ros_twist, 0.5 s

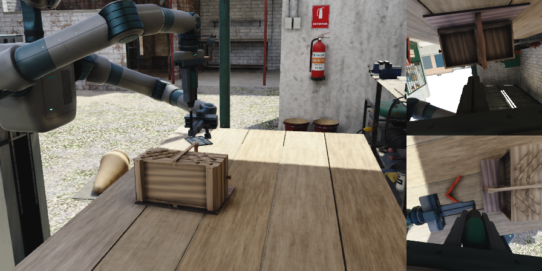R 573 128 1068, 0 0 -100, -34 -94 0, 32. L 574 136 935, -1 -100 -8, 100 -1 0, 2. Base. Camera 962 -1292 1329, -23 94 -26, 97 23 -2

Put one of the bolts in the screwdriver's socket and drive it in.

right_twist: {linear: {x: 0.001, y: -0.001, z: 0.004}, angular: {x: 0.00, y: 0.00, z: 0.00}}
right_gripper: {position: 0.023}
left_twist: {linear: {x: 0.001, y: 0.010, z: -0.001}, angular: {x: 0.00, y: 0.00, z: 0.00}}
left_gripper: {position: 0.017}
cmd_vel: {linear: {x: 0.000, y: 0.000}, angular: {z: 0.000}}
